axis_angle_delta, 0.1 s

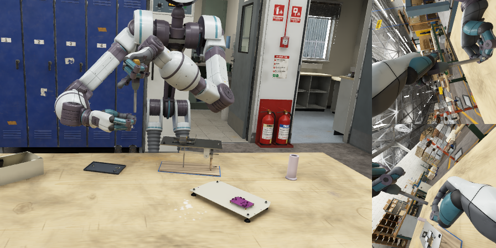R 740 -248 237, -16 99 -2, 98 15 -14, 0, tips 24 49 133, 28 64 135, 9 54 84. L 798 -222 400, 86 33 -40, -40 91 -10, 0, tips 84 -118 98, 31 -45 89, 8 -47 77. Base. Camera 1966 -312 532, -95 20 -24, 19 98 6

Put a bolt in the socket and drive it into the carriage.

right position: 0.1 0.0 0.9; rotation: -0.77 -0.60 -0.22 0.1; thumb: 0.1 0.4 -0.2; index: 0.1 -0.3 -0.2; middle: 0.0 0.0 0.2
left position: 0.0 0.0 0.1; rotation: -0.51 0.86 -0.03 0.3; thumb: -0.1 0.0 0.1; index: 0.0 0.0 -0.5; middle: 0.0 -0.3 -0.4
base: 0.0 0.0 0.0
